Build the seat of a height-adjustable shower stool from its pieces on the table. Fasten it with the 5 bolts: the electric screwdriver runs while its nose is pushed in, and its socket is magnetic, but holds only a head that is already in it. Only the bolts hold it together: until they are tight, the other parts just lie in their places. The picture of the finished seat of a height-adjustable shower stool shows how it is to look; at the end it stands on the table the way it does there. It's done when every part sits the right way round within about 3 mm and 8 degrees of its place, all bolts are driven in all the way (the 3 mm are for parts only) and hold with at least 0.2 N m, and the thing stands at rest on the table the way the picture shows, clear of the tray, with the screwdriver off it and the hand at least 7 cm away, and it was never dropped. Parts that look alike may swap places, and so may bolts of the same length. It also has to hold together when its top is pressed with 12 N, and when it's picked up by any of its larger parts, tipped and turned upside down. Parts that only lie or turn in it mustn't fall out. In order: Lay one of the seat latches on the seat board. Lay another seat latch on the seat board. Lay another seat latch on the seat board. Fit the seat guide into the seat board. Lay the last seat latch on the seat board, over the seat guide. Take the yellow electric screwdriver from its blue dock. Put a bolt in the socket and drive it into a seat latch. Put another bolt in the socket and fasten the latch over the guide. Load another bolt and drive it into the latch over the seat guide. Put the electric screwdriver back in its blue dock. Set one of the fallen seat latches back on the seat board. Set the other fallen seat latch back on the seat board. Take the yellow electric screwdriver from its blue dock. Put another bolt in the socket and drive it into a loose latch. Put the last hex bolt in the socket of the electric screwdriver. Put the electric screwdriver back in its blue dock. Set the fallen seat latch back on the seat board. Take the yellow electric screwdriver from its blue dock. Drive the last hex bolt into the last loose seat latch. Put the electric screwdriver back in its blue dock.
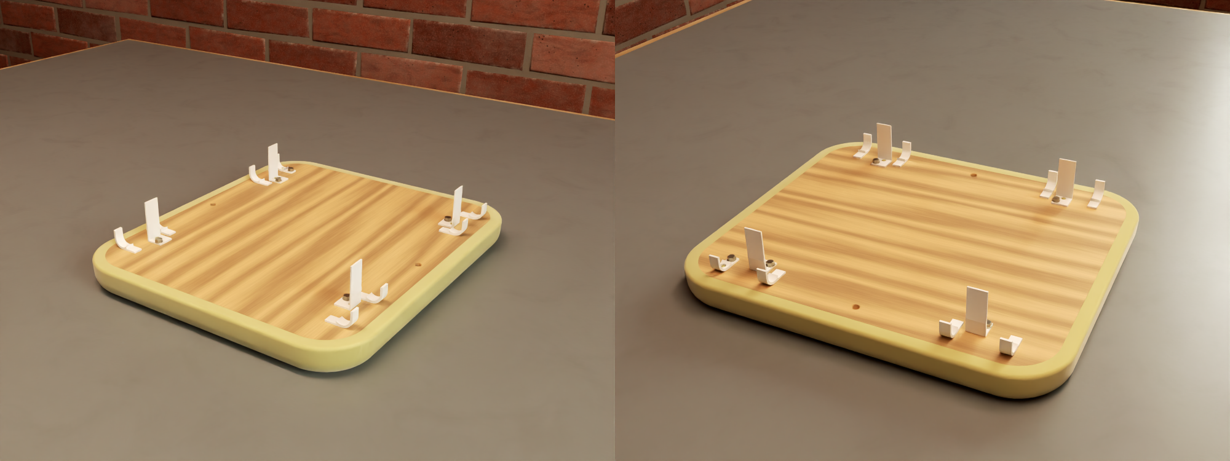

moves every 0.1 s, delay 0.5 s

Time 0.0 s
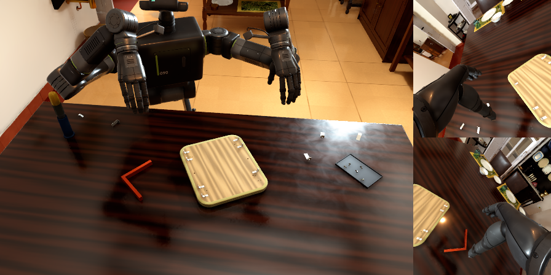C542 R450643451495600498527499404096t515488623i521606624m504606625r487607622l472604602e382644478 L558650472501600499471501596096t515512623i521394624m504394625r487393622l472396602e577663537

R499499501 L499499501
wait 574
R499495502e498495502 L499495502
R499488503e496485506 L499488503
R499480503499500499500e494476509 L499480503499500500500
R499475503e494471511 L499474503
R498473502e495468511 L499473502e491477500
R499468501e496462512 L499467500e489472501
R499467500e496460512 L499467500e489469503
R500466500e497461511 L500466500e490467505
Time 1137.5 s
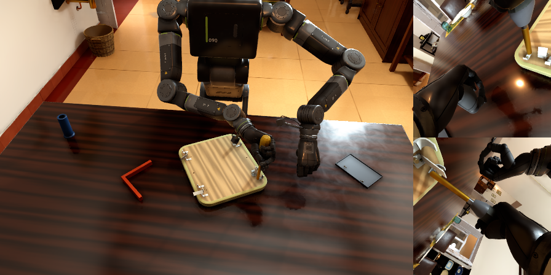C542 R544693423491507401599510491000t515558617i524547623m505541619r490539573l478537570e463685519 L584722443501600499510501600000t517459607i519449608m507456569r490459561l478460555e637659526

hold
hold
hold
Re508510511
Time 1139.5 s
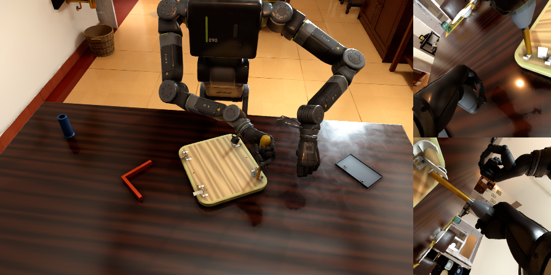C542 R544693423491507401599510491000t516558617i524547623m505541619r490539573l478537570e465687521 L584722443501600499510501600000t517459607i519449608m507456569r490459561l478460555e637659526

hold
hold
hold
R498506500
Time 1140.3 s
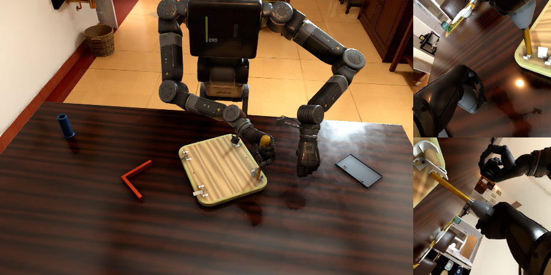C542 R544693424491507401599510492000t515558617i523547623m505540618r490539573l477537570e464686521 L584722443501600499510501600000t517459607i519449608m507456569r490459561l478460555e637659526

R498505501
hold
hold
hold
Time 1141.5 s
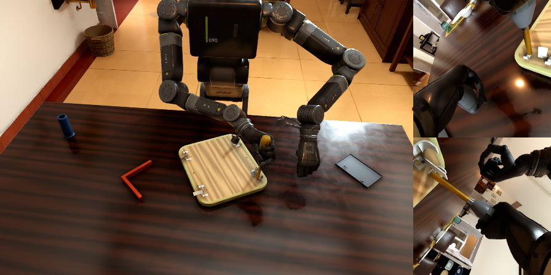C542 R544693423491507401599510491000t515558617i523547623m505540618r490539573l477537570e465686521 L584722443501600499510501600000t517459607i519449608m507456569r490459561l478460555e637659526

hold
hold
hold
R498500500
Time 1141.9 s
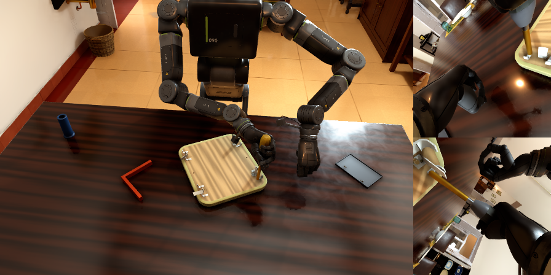C542 R544693424491507401599510491000t514558617i521547623m505540618r490539573l477537570e464686521 L584722443501600499510501600000t517459607i519449608m507456569r490459561l478460555e637659526

R497499500e498499499
hold
hold
hold
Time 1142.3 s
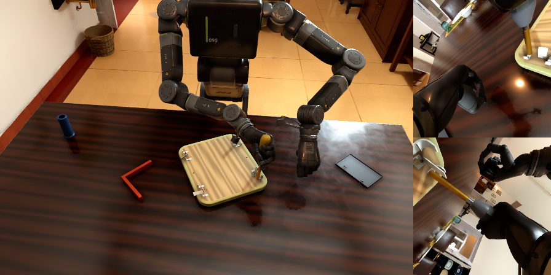C542 R544693424491507401599510491000t514558617i521547623m505540618r490539573l477537570e464687521 L584722443501600499510501600000t517459607i519449608m507456569r490459561l478460555e637659526

hold
hold
hold
hold
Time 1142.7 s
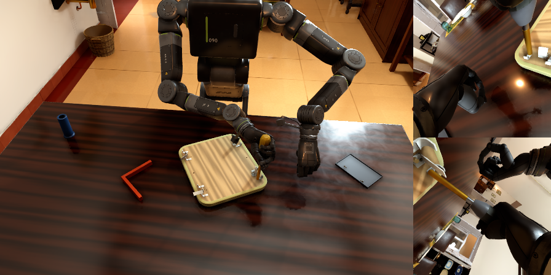C542 R544692423490507401599510491000t514558617i521547623m505540618r490539573l478537570e464686520 L584722443501600499510501600000t517459607i519449608m507456569r490459561l478460555e637659526

hold
R499500501i499491496e499499499
R499499501
R499499501e499498498
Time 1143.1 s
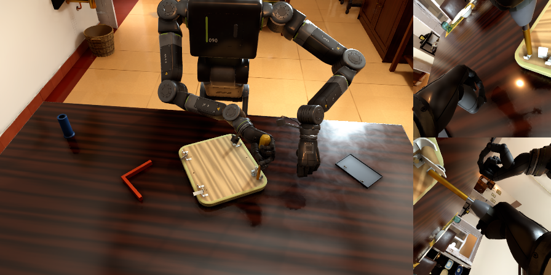C542 R544692423490507401599509491000t514558617i521547623m505540618r490539573l478537570e464686520 L584722443501600499510501600000t517459607i519449608m507456569r490459561l478460555e637659526

R499499501
hold
hold
hold
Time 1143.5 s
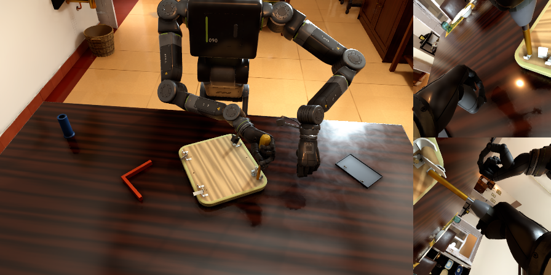C542 R544692424490507401599510491000t514558617i521547623m505540618r490539573l478537570e463686520 L584722443501600499510501600000t517459607i519449608m507456569r490459561l478460555e637659526

hold
hold
hold
hold
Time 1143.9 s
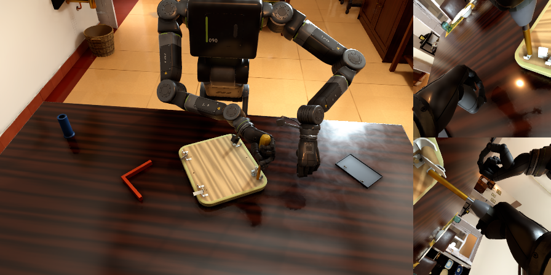C542 R544692424490506401599510491000t514558617i521547623m505540618r490539573l478537570e463685519 L584722443501600499510501600000t517459607i519449608m507456569r490459561l478460555e637659526

R499498501e499498498
R499497501
hold
hold
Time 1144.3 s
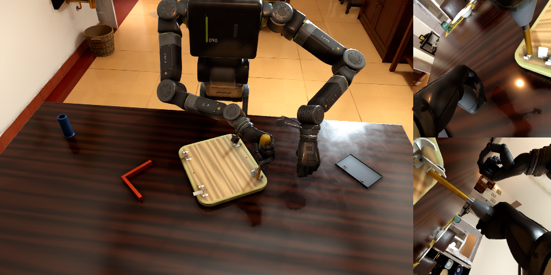C542 R544692424490506401599510491000t514558617i521547623m505540618r490539573l478537570e463685519 L584722443501600499510501600000t517459607i519449608m507456569r490459561l478460555e637659526

Rt504507497
hold
hold
Rt504506497
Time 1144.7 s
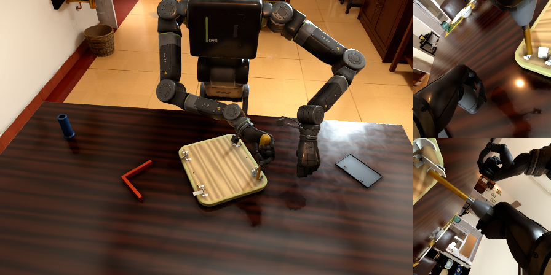C542 R544692424490506401599510491000t514558617i521547623m505540618r490539573l478537570e462685519 L584722443501600499510501600000t517459607i519449608m507456569r490459561l478460555e637659526

hold
Re500497497
R500497501e499495495
R500488500500500500500e495488489
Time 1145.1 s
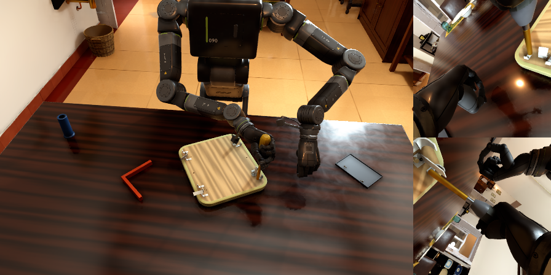C542 R544692424490506401599510491000t514558617i521547623m505540618r490539573l478537570e462685519 L584722443501600499510501600000t517459607i519449608m507456569r490459561l478460555e637659526

R500466499
R499455499e492474480
R501469502
hold
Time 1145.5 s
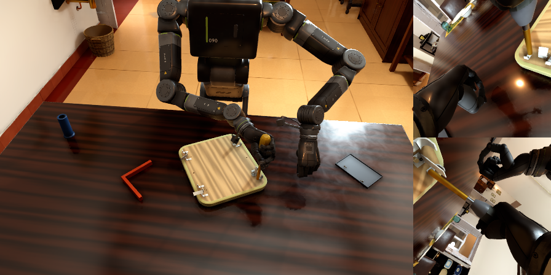C542 R544692424490506401599510491000t514558617i521547623m505540618r490539573l478537570e462685519 L584722443501600499510501600000t517459607i519449608m507456569r490459561l478460555e637659526

hold
hold
R499498501
hold
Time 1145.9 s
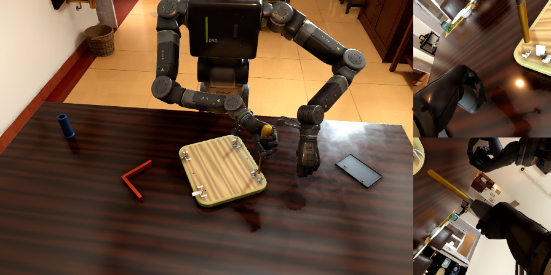C542 R544680423490505401599510491000t514558617i521547623m505540618r490539573l478537570e459678513 L584722443501600499510501600000t517459607i519449608m507456569r490459561l478460555e637659526

hold
hold
hold
hold
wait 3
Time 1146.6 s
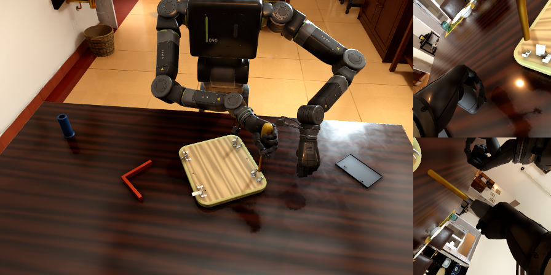C542 R544680423490505401599510491000t514558617i521547623m505540618r490539573l478537570e459677512 L584722443501600499510501600000t517459607i519449608m507456569r490459561l478460555e637659526

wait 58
Rt503507497
hold
hold
Rt503506497i499491496
hold
Ri498492496
hold
hold
hold
hold
hold
hold
hold
hold
hold
hold
hold
hold
hold
hold
hold
hold
hold
hold
hold
hold
hold
hold
hold
hold
hold
hold
hold
hold
hold
hold
hold
hold
hold
hold
hold
hold
hold
hold
Rt502506497
hold
hold
hold
hold
hold
hold
hold
hold
hold
hold
hold
hold
hold
hold
L499496501
L499488501
L499483500
L499483500e503491498
L500488500
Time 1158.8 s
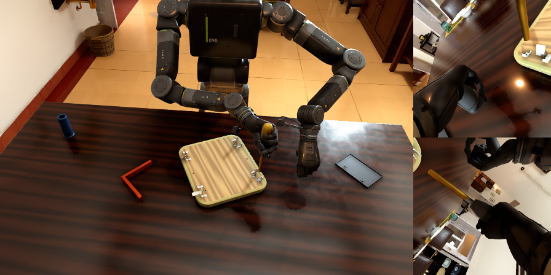C542 R544680423490505401599510491000t514558617i522547623m505540618r490539573l478537570e459677512 L584722443501600499510501600000t517459607i519449608m507456569r490459561l478460555e637659526

hold
hold
hold
hold
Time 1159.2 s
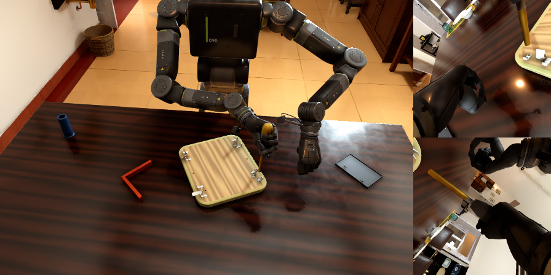C542 R544680423490505401599510491000t514558617i522547623m505540618r490539573l478537570e459677512 L584718443501600499510501600000t517459607i519449608m507456569r490459561l478460555e637657526

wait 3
B497495500
B492486500
B486477500
B481468500
Rt502507497 L497496503 B476459500
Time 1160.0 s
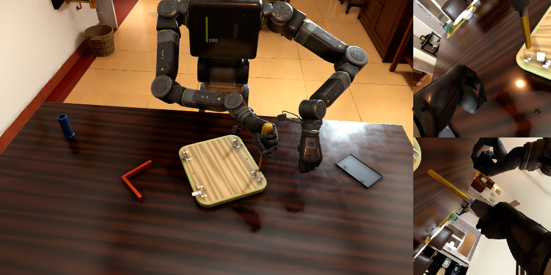C542 R544680423490505401599510491000t514558617i522547623m505540618r490539573l478537570e459677512 L584716443501600499510501600000t517459607i519449608m507456569r490459561l478460555e638655525

B471452499
B469448499
B467445500
Rt502506497 B467444500
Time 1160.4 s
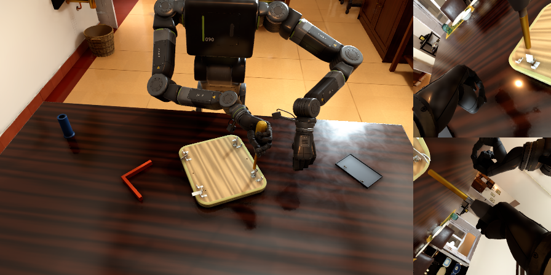C542 R538680428490505401599510491000t514558617i522547623m505540618r490539573l478537570e453677516 L578716447500600499510501600000t517459607i519449608m507456569r490459561l478460555e633655529

B466444500
B467445500
B469448499
B473454499
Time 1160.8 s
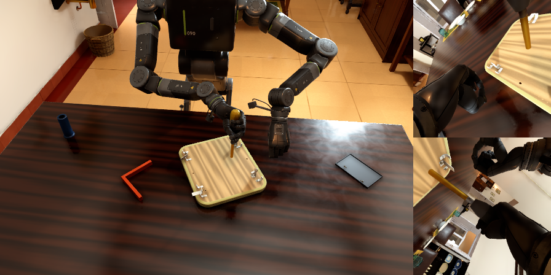C542 R517679443490505401599510491000t514558617i522548623m505540618r490539573l478537570e435677530 L557716462501600499510501600000t517459607i519449608m507456569r490459561l478460555e614655543

B476461500
B481469500
B487477500
B493487500
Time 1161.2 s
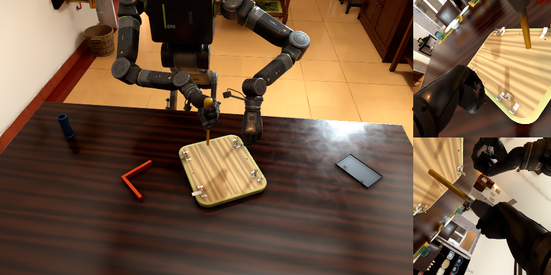C542 R495680460490505401599510491000t514558617i522548623m505540618r490539573l478537570e413677547 L535716479501600499510501600000t517459607i519449608m507456569r490459561l478460555e592655560

hold
hold
hold
hold
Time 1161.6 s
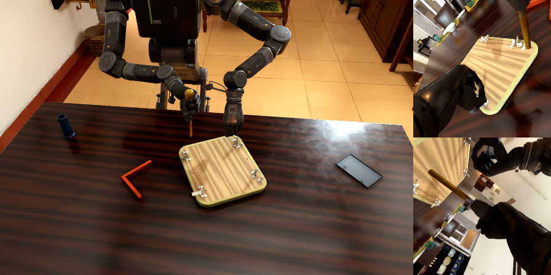C542 R480679471490505401599510491000t514558617i522548623m505540618r490539573l478537570e397677559 L520716490501600499510501600000t517459607i519449608m507456569r490459561l478460555e575655572

hold
Rt502507496
hold
hold
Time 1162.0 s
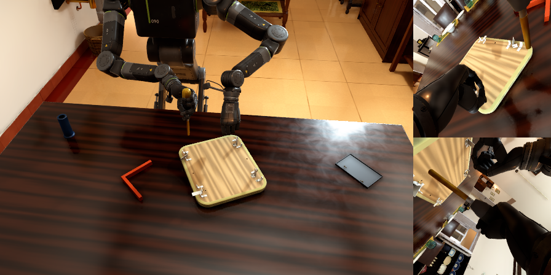C542 R479680472490505401599510491000t514558617i522548623m505540618r490539573l478537570e393677561 L519716491501600499510501600000t517459607i519449608m507456569r490459561l478460555e572655574

Ri499492497
hold
Ri498493497
Rt501506497
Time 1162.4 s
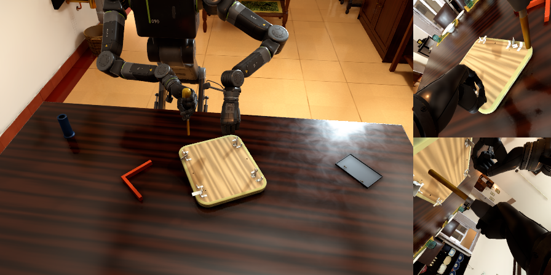C542 R478679472490505401599510490000t514558617i522548623m505540618r490539573l478537570e393677561 L518716491501600499510501600000t517459607i519449608m507456569r490459561l478460555e572655574

hold
hold
Rt502506497i497492496
hold
hold
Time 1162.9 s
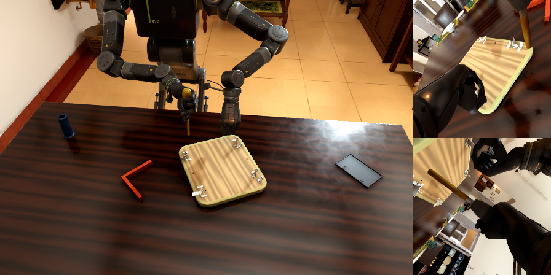C542 R478680472490505401599510490000t515559617i524548623m505541619r490539573l478537570e393677561 L518716491501600499510501600000t517459607i519449608m507456569r490459561l478460555e572655574

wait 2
R498498501
R489497503502502499500
R476496505503504497500
R463494507504506495500
R455492509505508495500
R453491509505508495500
R451492509505509495500
R450492509504509495500
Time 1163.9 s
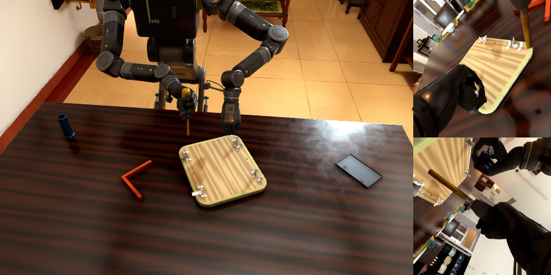C542 R477679472489506401599509490000t514558617i522548623m505540618r490539573l478537570e392677562 L518716491501600499510501600000t517459607i519449608m507456569r490459561l478460555e572655574

R450492509504509496500
R450493509503509496500
R451494509503509497500
R451494510503509498500
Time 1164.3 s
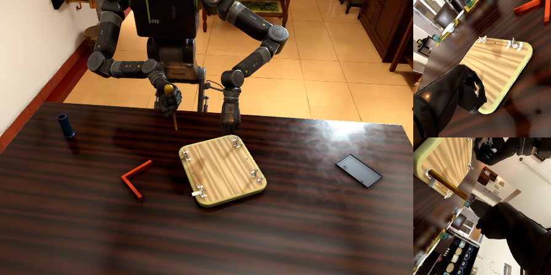C542 R459678476480513403598504480000t514558617i522548623m505540618r490539573l478537570e380679565 L518716491501600499510501600000t517459607i519449608m507456569r490459561l478460555e572655574

R452492510502508498500e471495515
R452493510501508498500
R452494510501508499500
R452494510501509500500
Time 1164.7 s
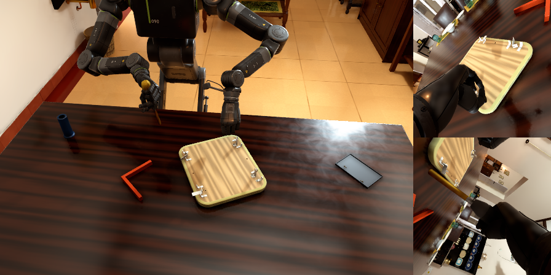C542 R438675479469519407595499469000t514558617i522548623m505540618r490539573l478537570e367681571 L518716491501600499510501600000t517459607i519449608m507456569r490459561l478460555e572655574

R452494510501508500500
R453494511501508500500
R453493511500508501500e473487521
R452492510500507502500
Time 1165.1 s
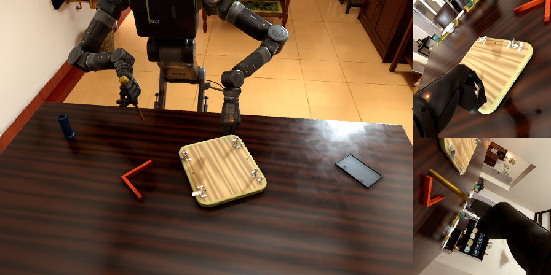C542 R418673483460522411591497458000t514558617i522548623m505540618r490539573l478537570e355679579 L518716491501600499510501600000t517459607i519449608m507456569r490459561l478460555e572655574

R453493510500507502500
R452495510499507502500
R454495509499506503500
R453495509499506504500
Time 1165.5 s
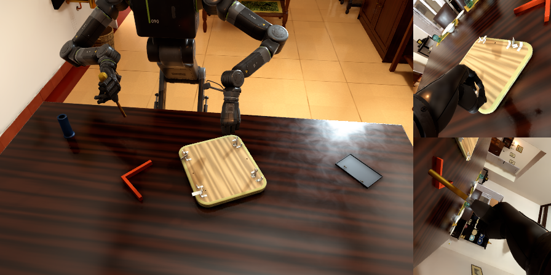C542 R398672488450523417585497448000t514558617i522548623m505540618r490539573l478537570e344677587 L518716491501600499510501600000t517459607i519449608m507456569r490459561l478460555e572655574

R453495509499505504500
R452495510499505505500
R453494510499505505500
R453494509498505505500
